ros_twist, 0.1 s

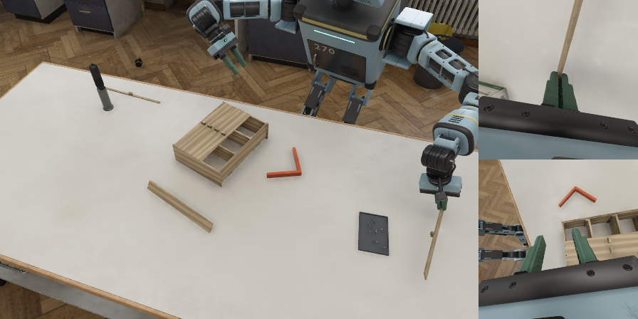R 518 -217 302, 0 71 -71, 100 0 0, 44. L 544 592 84, -3 39 -92, 6 -92 -40, 3. Base. Camera 1469 439 1107, -54 -38 -75, -56 83 -2

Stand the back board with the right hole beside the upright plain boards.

right_twist: {linear: {x: 0.000, y: 0.000, z: 0.000}, angular: {x: 0.00, y: 0.00, z: 0.00}}
right_gripper: {position: 0.044}
left_twist: {linear: {x: -0.029, y: -0.208, z: 0.077}, angular: {x: -0.52, y: 0.00, z: -0.01}}
left_gripper: {position: 0.000}
cmd_vel: {linear: {x: 0.000, y: 0.000}, angular: {z: 0.00}}
